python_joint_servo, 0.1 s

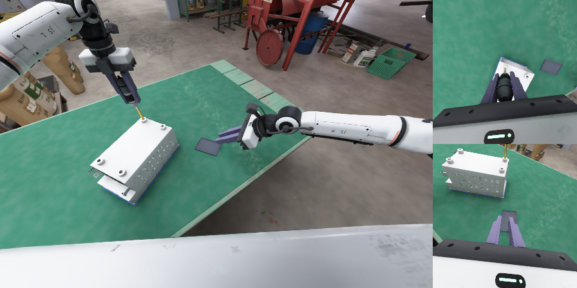R joints 73 48 -96 107 -102 28 -7, 497 -40 139, 31 68 -67, 90 -43 -1, 20. L joints 91 30 -80 52 -96 97 23, 616 290 249, 2 0 -100, 3 -100 0, 30. Torso joints 394. Base. Camera 143 -4 593, 58 -3 -81, -5 -100 0
right.servo_j([1.271, 0.842, -1.674, 1.869, -1.772, 0.482, -0.118])
right.gripper.move(0.020)
left.servo_j([1.586, 0.528, -1.402, 0.907, -1.677, 1.701, 0.406])
left.gripper.move(0.030)
torso.move(0.394)
base.move(0.000, 0.000, 0.000)

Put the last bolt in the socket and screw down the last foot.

left.servo_j([1.587, 0.510, -1.405, 0.875, -1.677, 1.704, 0.392])
left.gripper.move(0.000)
base.move(0.000, 0.000, 0.001)
